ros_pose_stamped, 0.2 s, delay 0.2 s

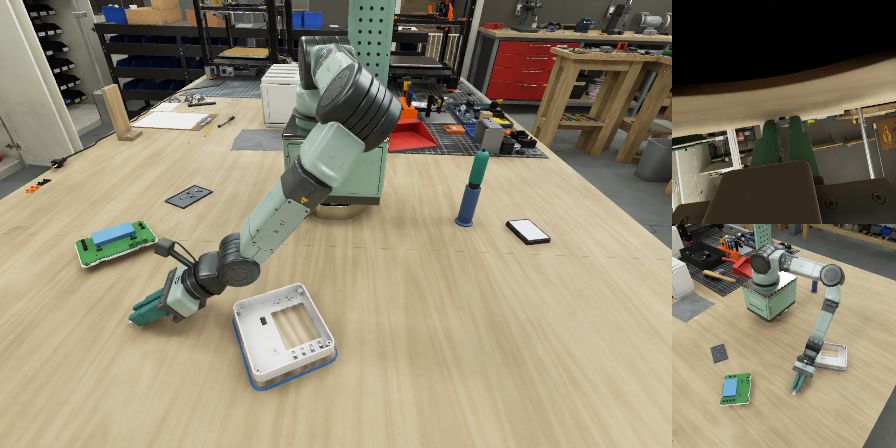R 460 -346 19, 17 -85 -50, 98 19 0, 13. Camera 887 24 534, -82 -2 -57, -4 100 2
pose: {position: {x: 0.4596, y: -0.3458, z: 0.0186}, orientation: {x: 0.551, y: 0.667, z: -0.319, w: 0.387}}
gripper: {position: 0.0130}

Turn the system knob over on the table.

pose: {position: {x: 0.4594, y: -0.3459, z: 0.0327}, orientation: {x: 0.550, y: 0.667, z: -0.319, w: 0.387}}
gripper: {position: 0.0112}
